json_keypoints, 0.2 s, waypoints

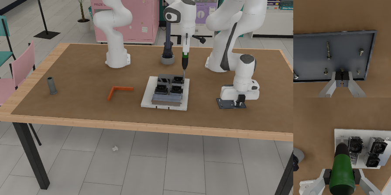R 296 124 235, -1 0 -100, 100 0 -1, 37. L 496 427 19, 0 0 -100, -11 99 0, 2. Camera 1746 107 939, -80 -12 -59, -13 99 -3
{"right": {"points": [296.3, 124.1, 355.4, 267.3, 124.0, 235.6, 324.1, 123.8, 235.2]}, "left": {"points": [495.7, 426.5, 139.4, 494.7, 437.7, 19.4, 497.1, 415.4, 19.4]}}

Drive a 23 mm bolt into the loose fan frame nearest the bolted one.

{"right": {"points": [296.4, 123.9, 352.4, 286.6, 123.8, 232.4, 306.6, 123.8, 232.4]}, "left": {"points": [495.7, 426.7, 156.4, 494.3, 438.1, 36.3, 497.2, 413.3, 36.5]}}
